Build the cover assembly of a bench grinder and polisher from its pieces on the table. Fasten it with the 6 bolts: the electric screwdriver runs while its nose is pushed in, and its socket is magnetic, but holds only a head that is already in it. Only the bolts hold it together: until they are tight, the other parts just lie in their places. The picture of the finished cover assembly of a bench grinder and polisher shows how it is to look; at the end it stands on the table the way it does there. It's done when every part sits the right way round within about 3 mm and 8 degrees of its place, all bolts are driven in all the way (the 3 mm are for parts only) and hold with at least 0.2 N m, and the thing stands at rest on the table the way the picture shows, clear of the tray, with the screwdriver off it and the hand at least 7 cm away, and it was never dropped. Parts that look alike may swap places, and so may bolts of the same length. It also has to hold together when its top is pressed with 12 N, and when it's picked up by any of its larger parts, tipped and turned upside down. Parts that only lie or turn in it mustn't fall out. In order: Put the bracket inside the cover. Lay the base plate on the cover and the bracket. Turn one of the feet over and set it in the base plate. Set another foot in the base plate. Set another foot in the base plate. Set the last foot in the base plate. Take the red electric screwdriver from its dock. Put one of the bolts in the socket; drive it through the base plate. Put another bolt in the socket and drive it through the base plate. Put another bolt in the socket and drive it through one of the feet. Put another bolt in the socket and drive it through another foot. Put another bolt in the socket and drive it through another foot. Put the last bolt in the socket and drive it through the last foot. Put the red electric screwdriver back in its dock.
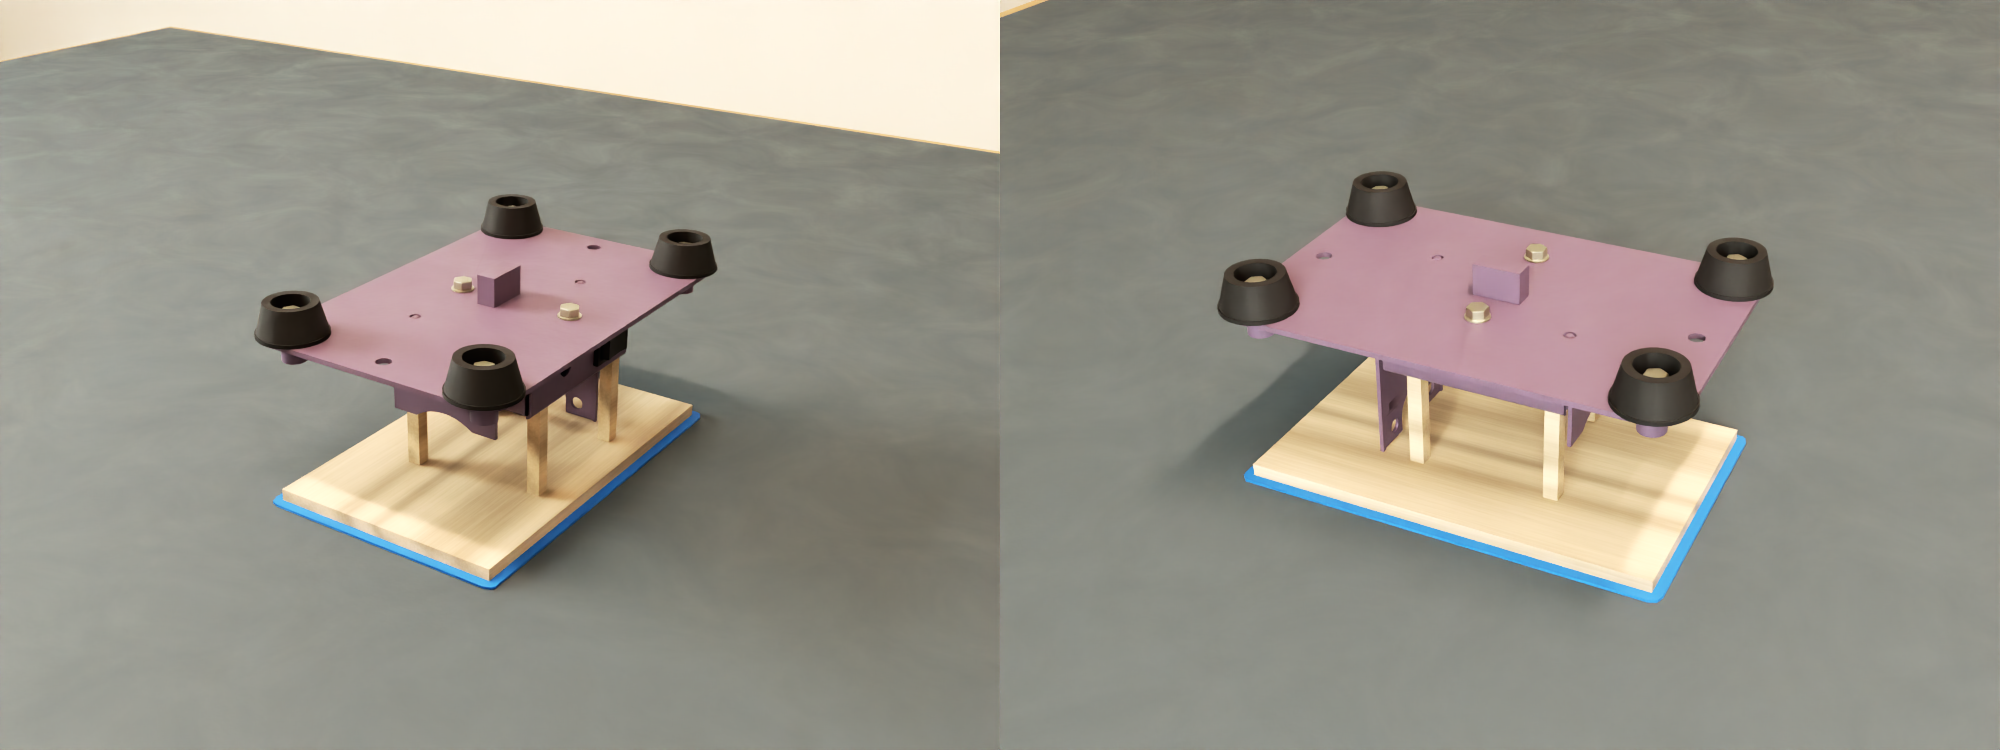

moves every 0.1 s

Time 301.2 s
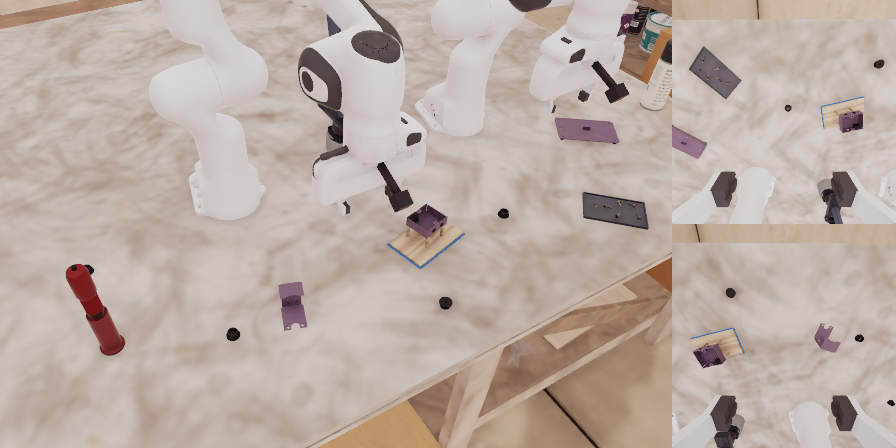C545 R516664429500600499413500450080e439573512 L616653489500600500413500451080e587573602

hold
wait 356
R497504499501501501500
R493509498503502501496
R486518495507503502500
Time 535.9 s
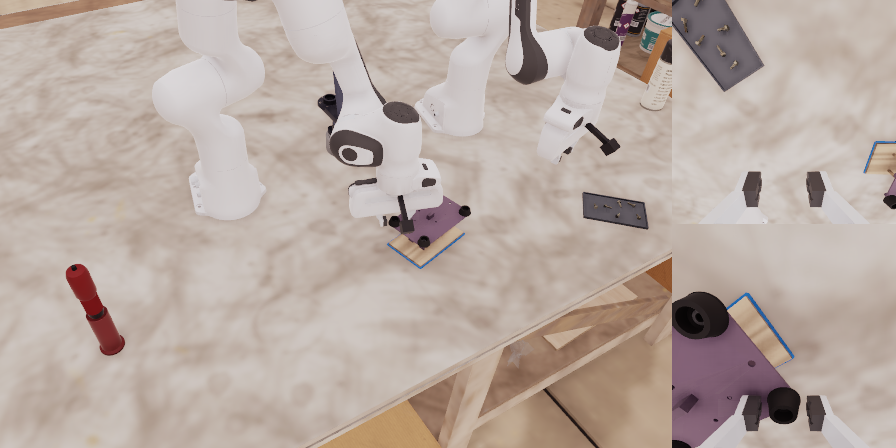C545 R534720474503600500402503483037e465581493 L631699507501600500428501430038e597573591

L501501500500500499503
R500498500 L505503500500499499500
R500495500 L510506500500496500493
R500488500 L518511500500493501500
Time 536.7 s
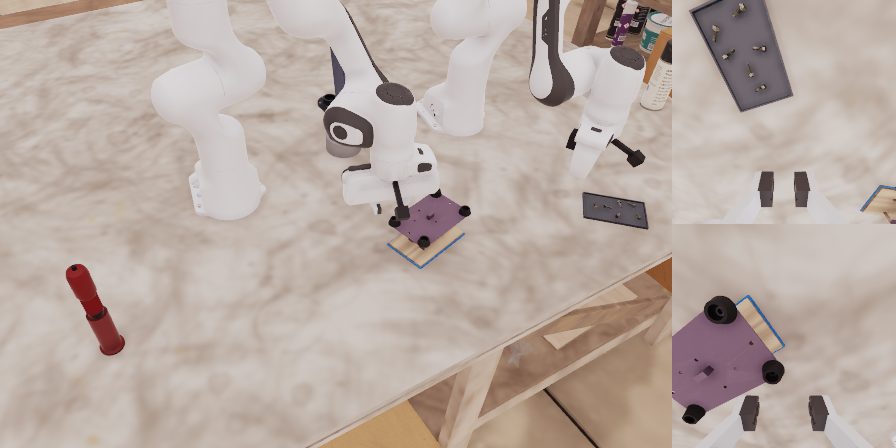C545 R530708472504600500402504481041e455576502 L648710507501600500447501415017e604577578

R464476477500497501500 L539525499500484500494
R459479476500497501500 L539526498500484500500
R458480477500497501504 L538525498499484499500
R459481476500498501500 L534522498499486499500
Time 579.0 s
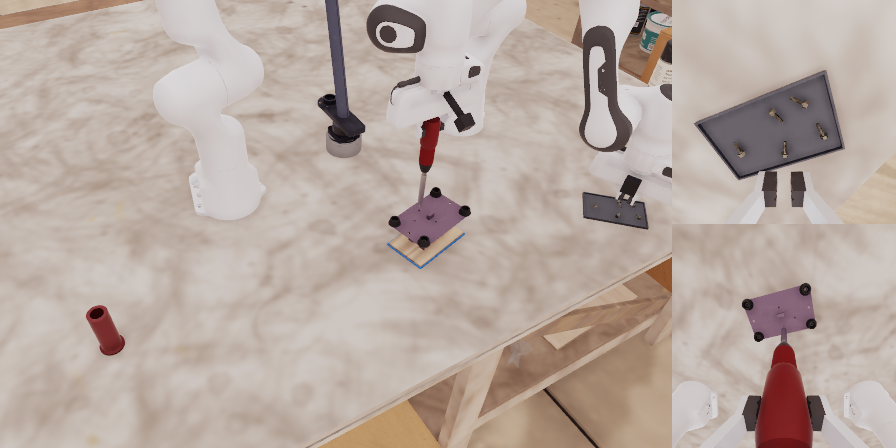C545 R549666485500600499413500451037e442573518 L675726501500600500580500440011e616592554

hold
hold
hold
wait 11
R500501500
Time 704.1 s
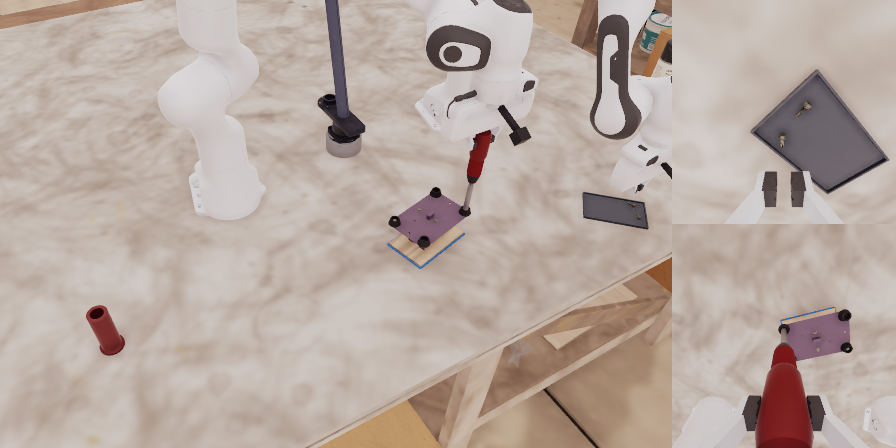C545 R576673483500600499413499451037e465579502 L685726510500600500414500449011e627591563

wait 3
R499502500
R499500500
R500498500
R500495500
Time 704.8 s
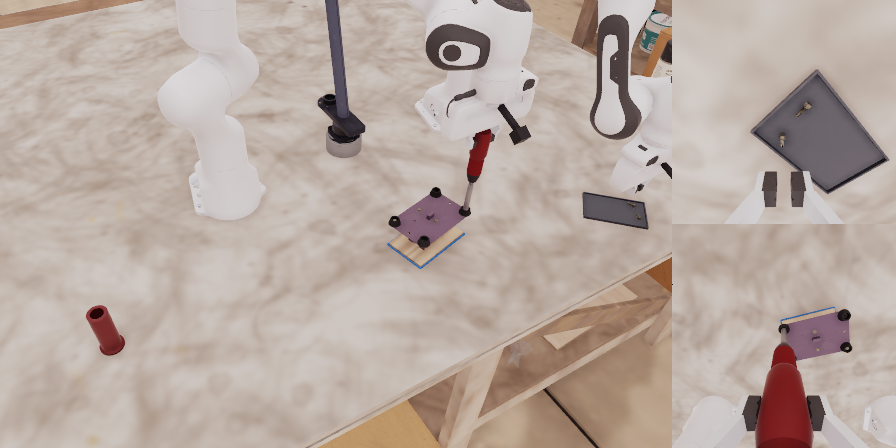C545 R576672483500600499413500451037e465579502 L685726510500600500414500449011e627591563

R500491500
R500484500
R500481500
R501484500
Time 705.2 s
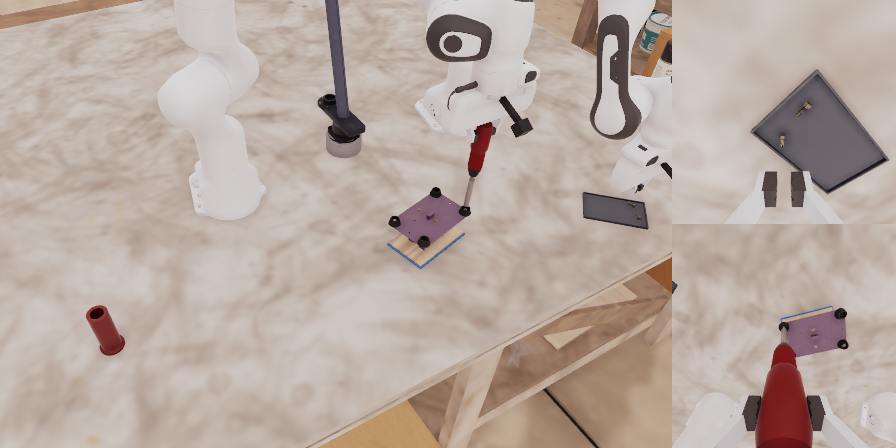C545 R575667484500600499413500451037e463578503 L685726510500600500414500449011e627591563

R500490500
R500496500
hold
R500499500
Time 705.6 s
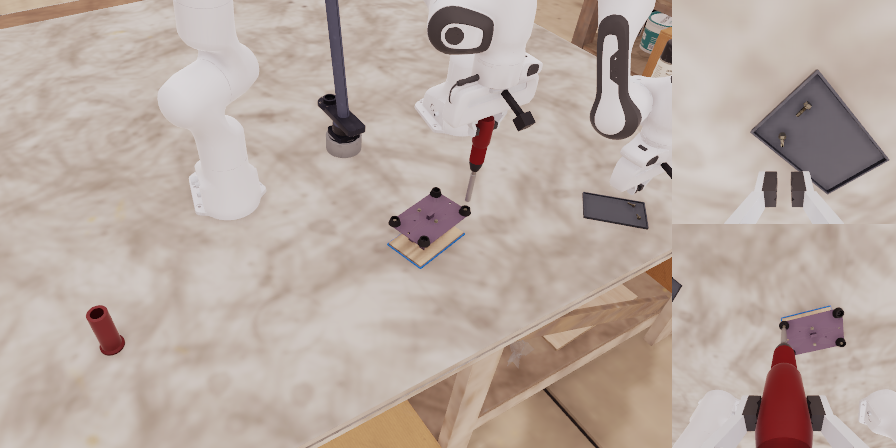C545 R576664483500600499413500451037e463578503 L685726510500600500414500449011e627591563

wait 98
L500501500
L501503500500500500503
L501508501
L500513501500500500497
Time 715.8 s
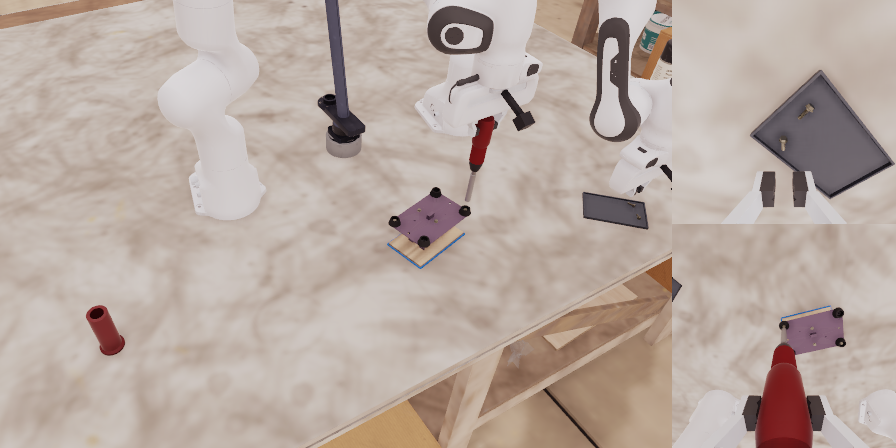C545 R576664483500600499413500451037e463578503 L685729510500600500414500449014e628592563

L500515501
L501515501
L501513501
L500510500
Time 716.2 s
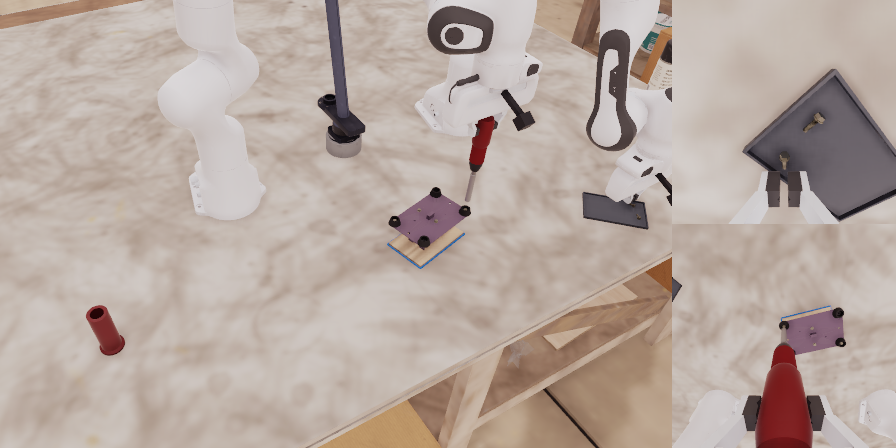C545 R576664484500600499413500451037e463578503 L685735510500600500414500449006e631595560

L500506500
L500503500
L500502500
L500501499
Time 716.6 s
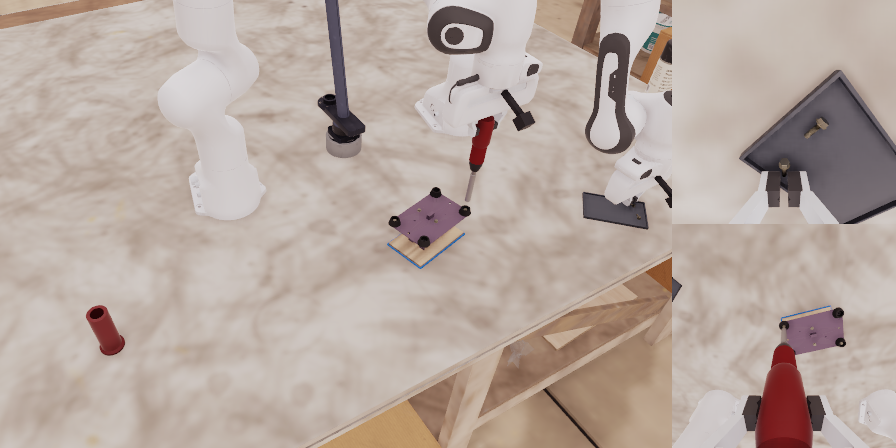C545 R576664483500600499413500451037e463578503 L685736510500600500414500449006e632596559

L501500498
L502499497
L503500496
L503500494
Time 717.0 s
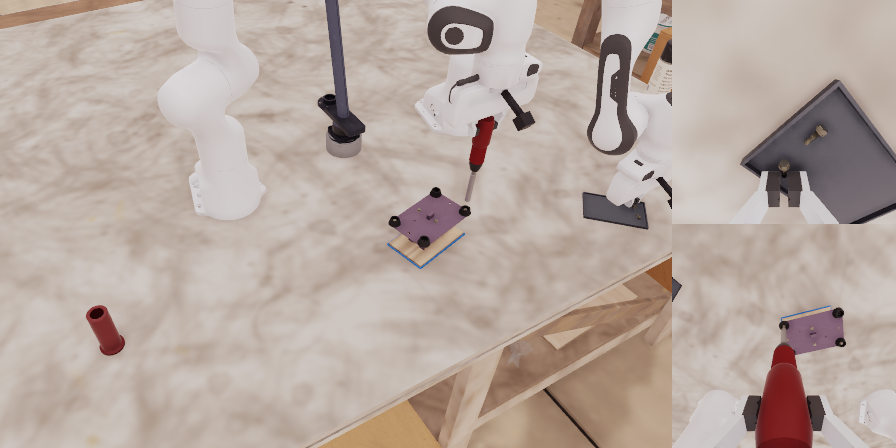C545 R576664483500600499413500451037e463578503 L686736509500600500414500449006e632597559

L503500494
L503500496
L502500497
L501500498
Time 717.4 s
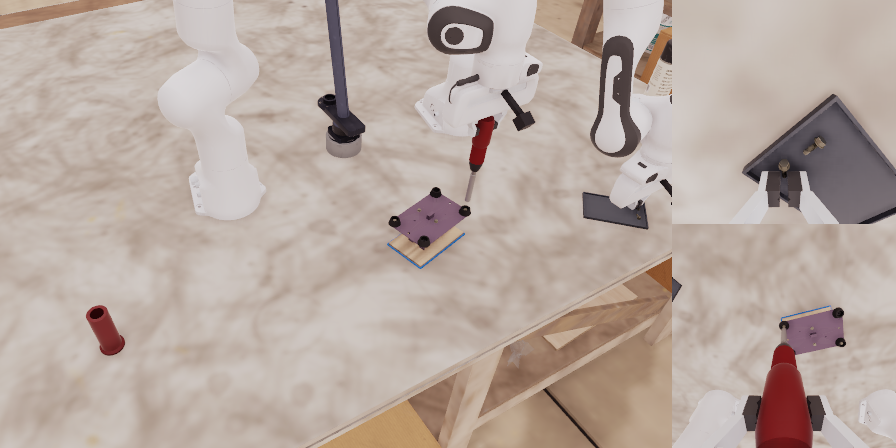C545 R576664483500600499413500451037e463578503 L687736507500600500414500449006e633598558

hold
L500502500
L500503501
L499503501
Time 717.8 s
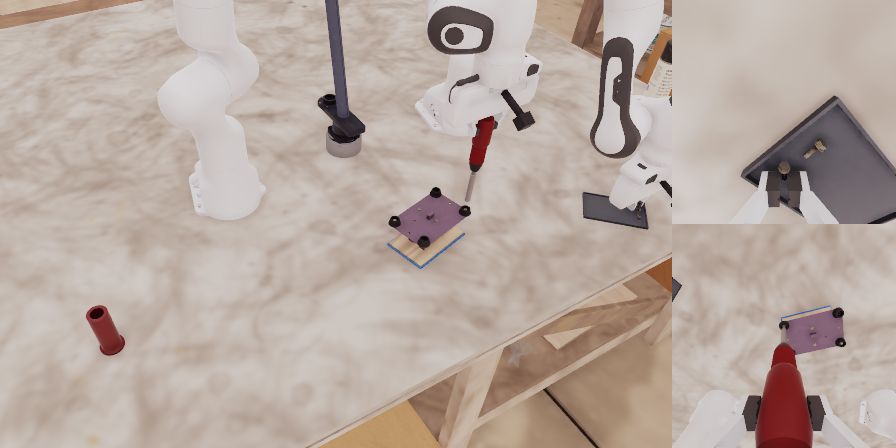C545 R576664483500600499413500451037e463578503 L687737507500600500414500449006e633598557

hold
L500500500500501500494
hold
hold
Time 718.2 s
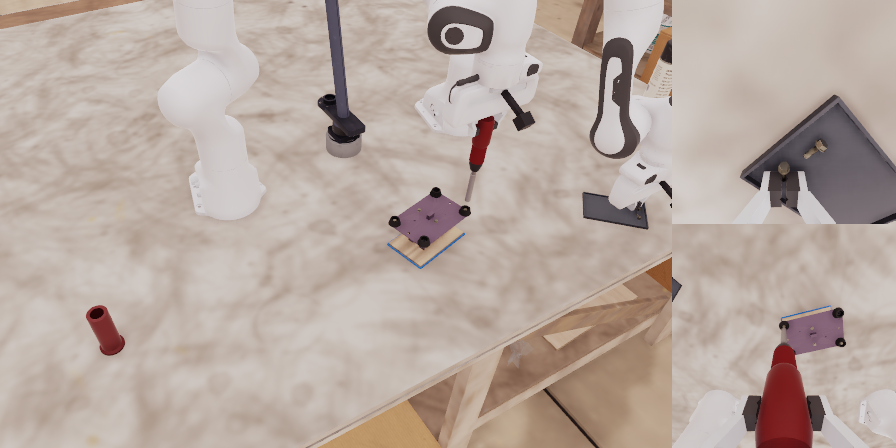C545 R576664483500600499413500451037e463578503 L687737507500600500414500450003e633599557

hold
hold
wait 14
L500498500
L500495500
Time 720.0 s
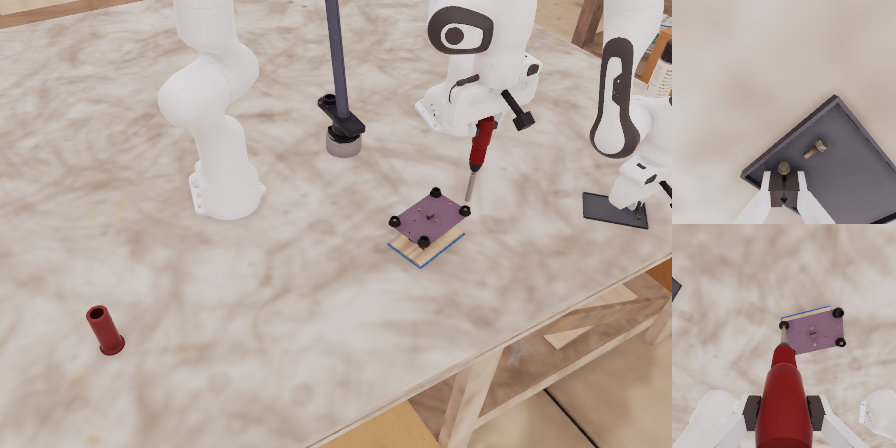C545 R576664484500600499413500451037e463578503 L687737507500600500414500450003e633598557

L501488500
L500484500
L496481499498502501500
L489483499496505503500
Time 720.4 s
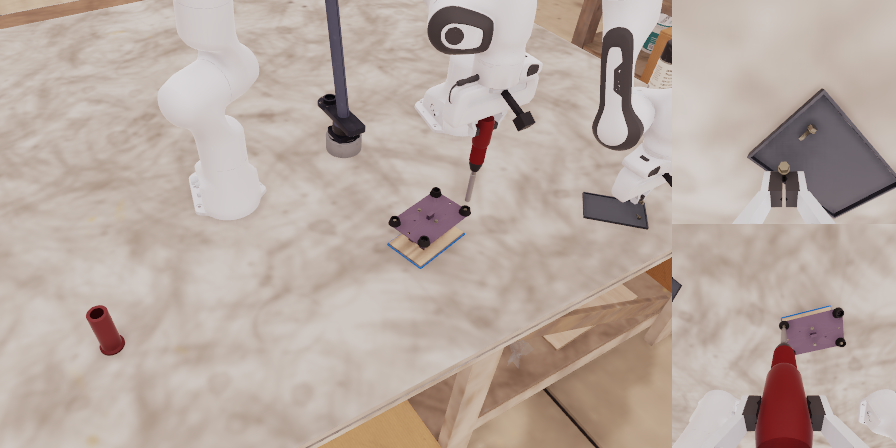C545 R576664483500600499413500451037e463578503 L686731507500600499413499451003e631594561

L482487498494508505500
L476491497492511507500
L473492497490512508500
L473490497489512508500
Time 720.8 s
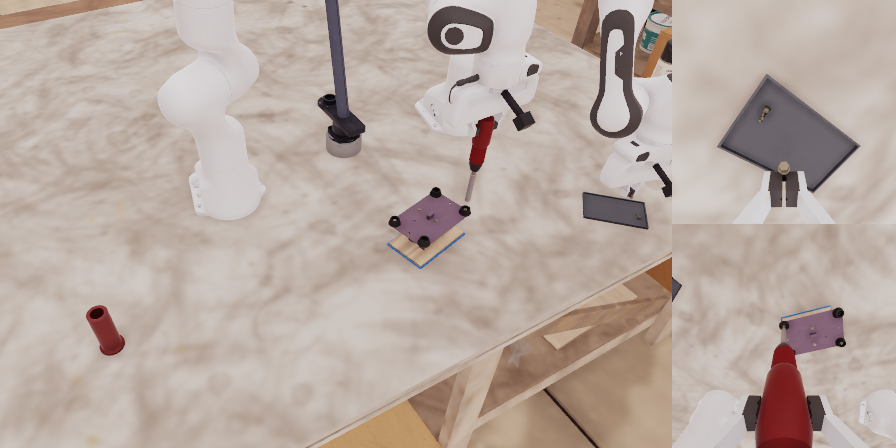C545 R576664484500600499413500451037e463578503 L677726506490599488407486466003e630590568

L473491497490512508500
L473493498490512508500
L472493498489512508500
L472492498488512508500
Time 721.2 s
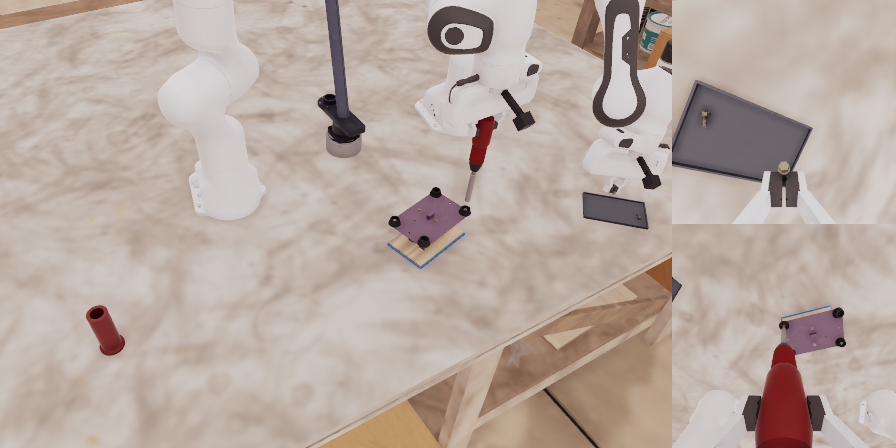C545 R576664484500600499413500451037e463578503 L666723505478595477405474484003e630587575

L472492497488512507500
L472492497488511507500e503497514
L472492497487511507500
L472492498487511507500
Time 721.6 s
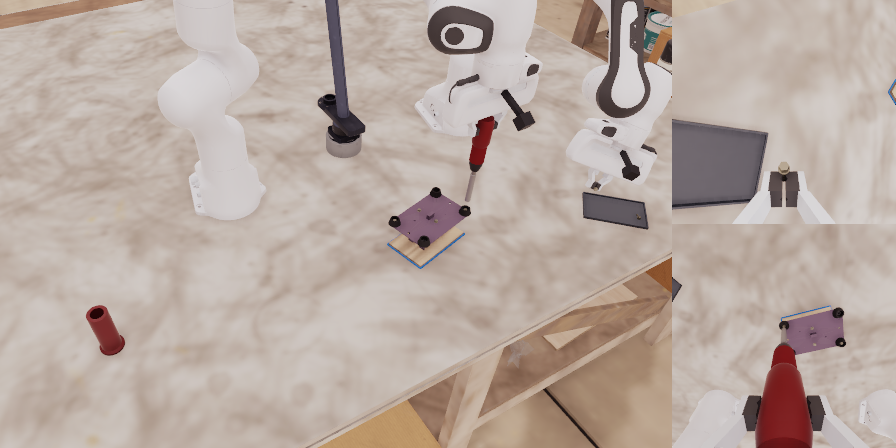C545 R576664484500600499413500451037e463578503 L653719504463586464407464509003e630585581

L472493497486510506500
L472493497486510506500
L472493497486510505500
L472492498485509505500
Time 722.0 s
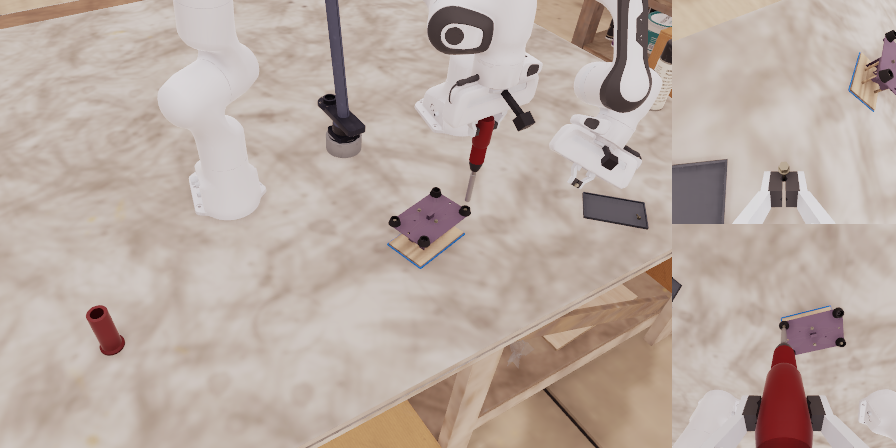C545 R576664483500600499413500451037e463578503 L640716502451574454413462532003e631584585

L472493498485509505500
L474492498485508504500
L473492499484508504500
L472491499484508504500
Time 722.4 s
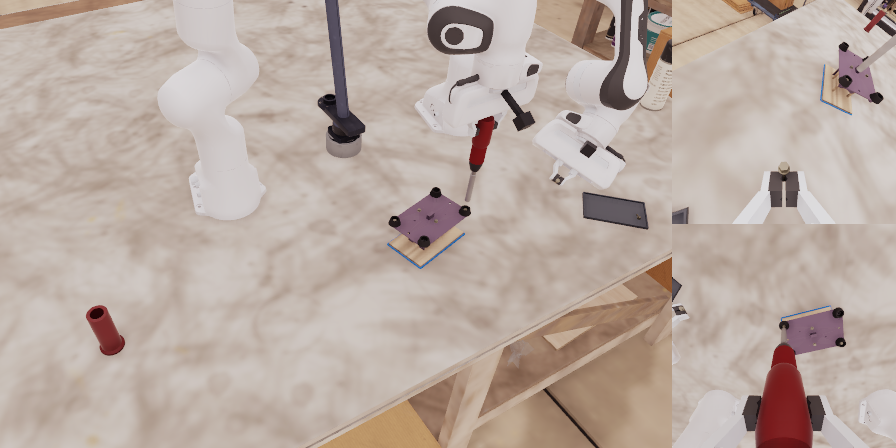C545 R576664483500600499413500451037e463578503 L629712502441560446420467551003e633585588

R503496502 L472491498484507504500
R508493505 L472491498484506504500
R515487510 L473492499483506504500e518510511
R522482514 L473492498483506503500
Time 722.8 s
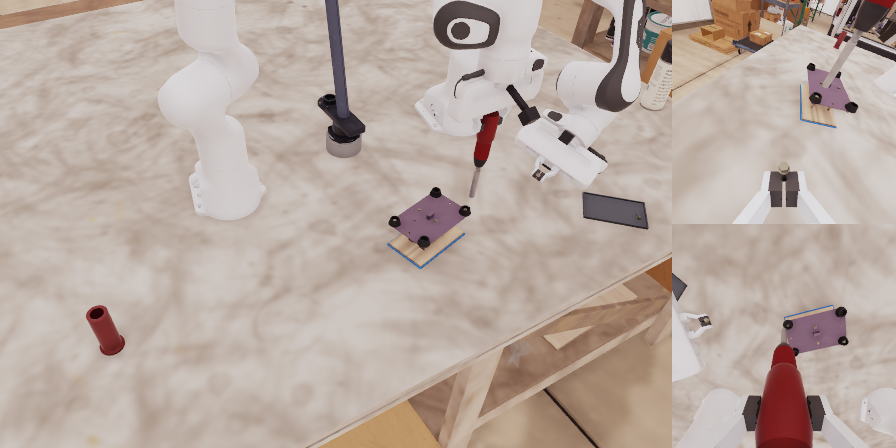C545 R579662486500600499413500451037e465579503 L616708501433542440428479566003e638587592

R528476518 L474492498483505503500
R532474519 L474491499484505503500
R536473521 L476492499485504503500
R536474521 L479494499487504502500
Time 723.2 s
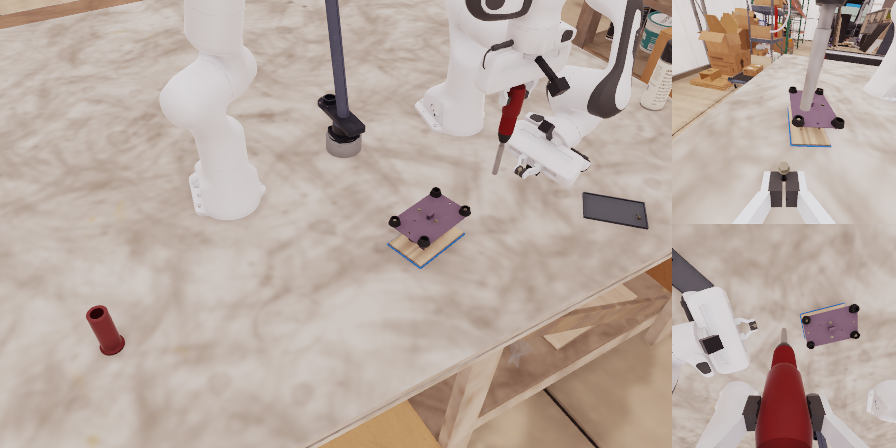C545 R592651494500600499413499451037e474583501 L605705500427525436433494574003e645593595

R527482517 L485496500491503502500
R517492511 L491497500495502501500
R508500505 L496499500
R502503502 L498500500499500500500
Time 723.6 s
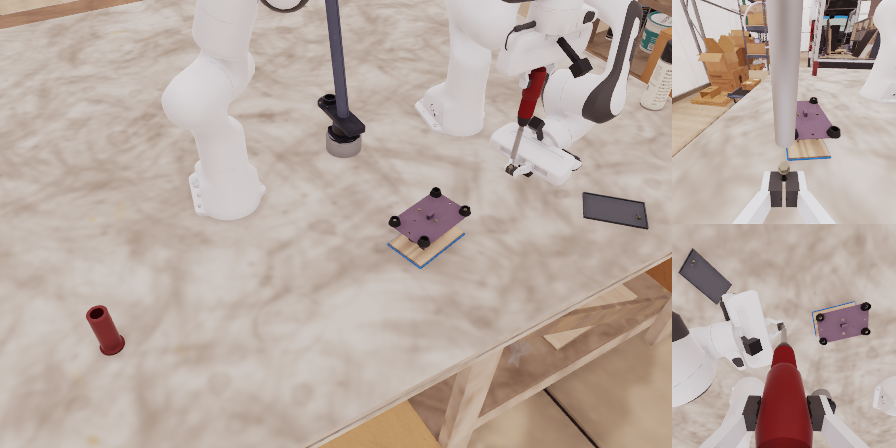C545 R601647500500600499413499451037e481588501 L600704499425518437436500577003e649596596

hold
R499500499
hold
R500499500
hold
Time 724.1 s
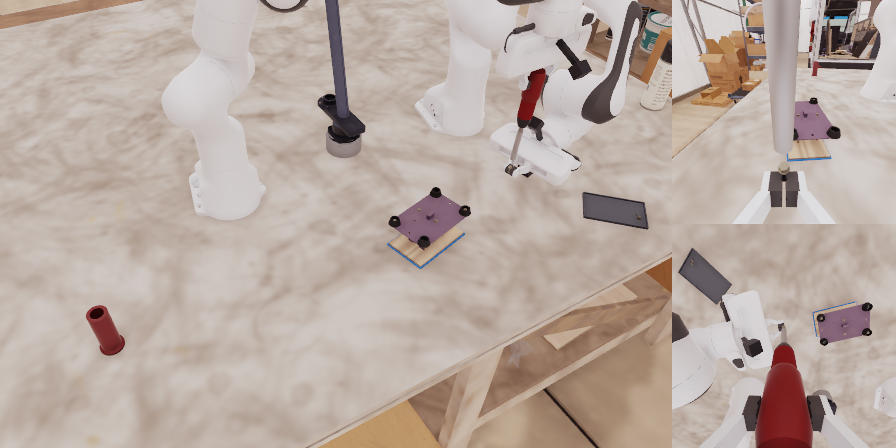C545 R601647500500600499413500451037e481588501 L600704499425518436435501576003e649596596

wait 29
R500500500
R500501500
R500503500
R500506500
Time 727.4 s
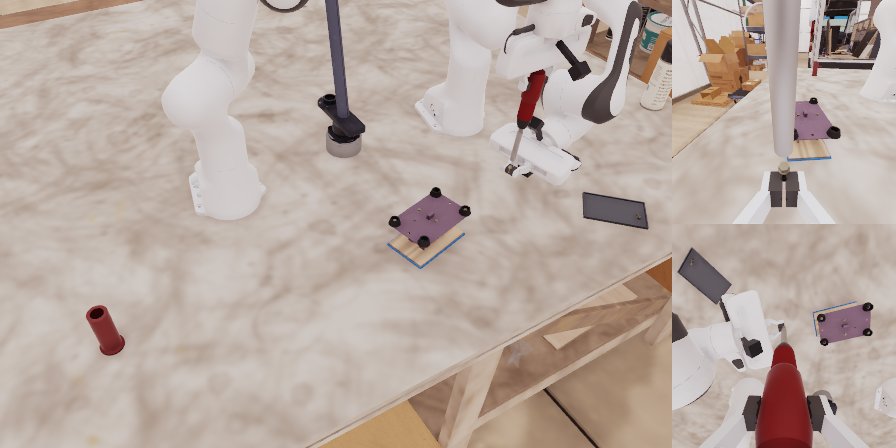C545 R601648500500600499413500451037e481588501 L600704499425518436435501576003e649596596

R500509500
R500509500
R500508500 L501499500
R500506500
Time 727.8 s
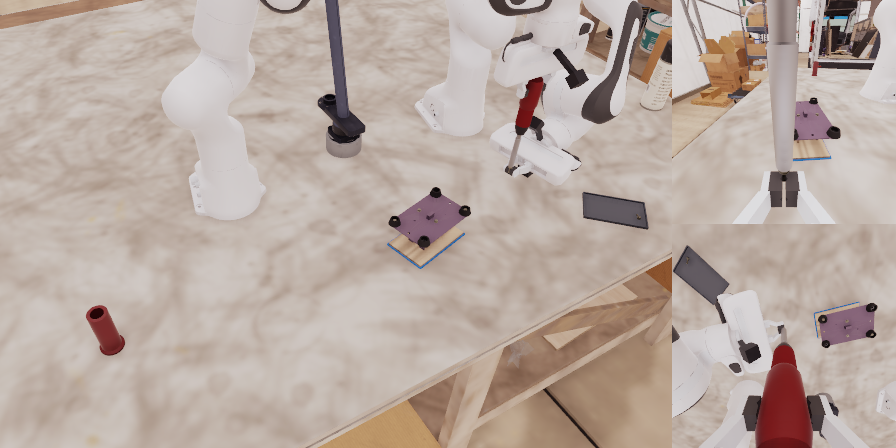C545 R601652500500600499413500451037e481588501 L600703500425518436435501576003e649596596

R499505500
R499506500 L499499500
R500506500
R500506500
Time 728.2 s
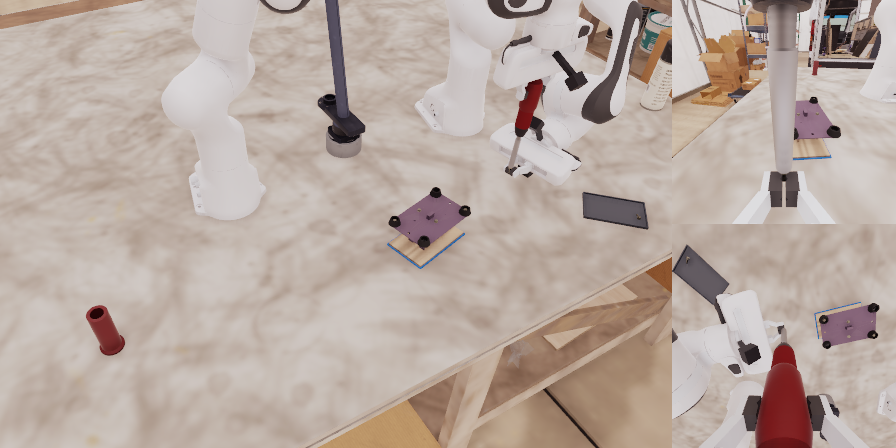C545 R601653500500600499413500451037e481588500 L601704500425518436435501576003e649596596

hold
hold
hold
hold
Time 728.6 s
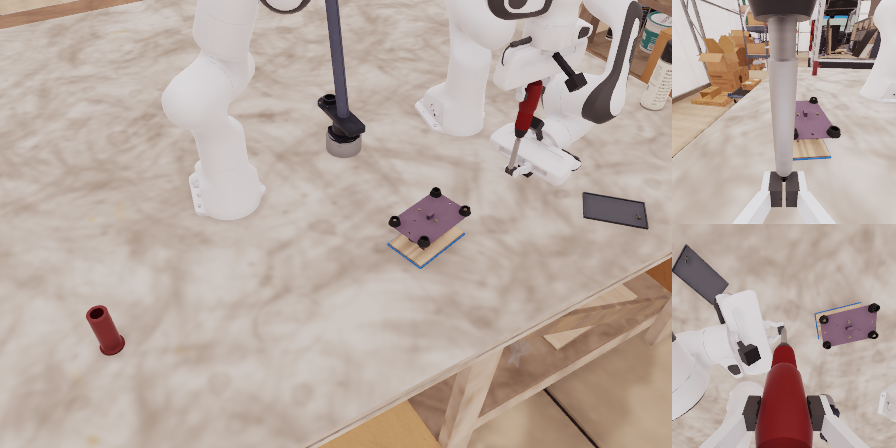C545 R601654500500600499413500451037e481588500 L600704500425518436435501576003e649596596

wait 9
R499502500
R499500500
R500498500
R500498500
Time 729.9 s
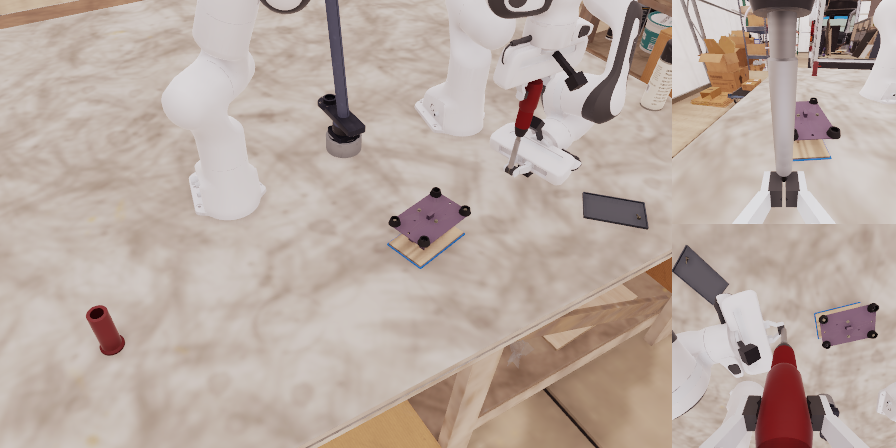C545 R601653500500600499413500451037e481588500 L600703499425518436435501576003e649596596

L500500500500500500514
L500500500500500500506
hold
R500498500
